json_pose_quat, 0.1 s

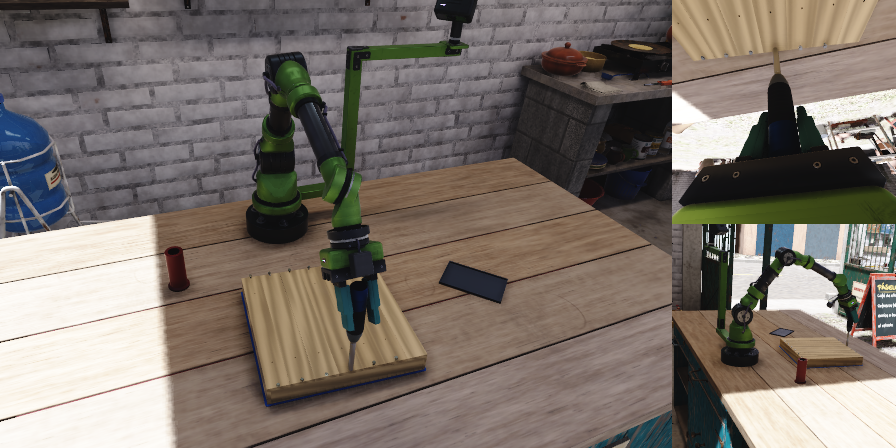R 576 -30 186, 50 -1 -86, 0 100 -1, 36. Camera 1088 -319 751, -76 35 -55, 39 92 5
{"arm": {"position": [0.576, -0.030, 0.186], "rotation": [0.260, 0.001, 0.966, -0.004], "gripper": 0.036}}

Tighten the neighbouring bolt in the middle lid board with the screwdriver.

{"arm": {"position": [0.576, -0.030, 0.180], "rotation": [0.259, 0.002, 0.966, 0.000], "gripper": 0.000}}
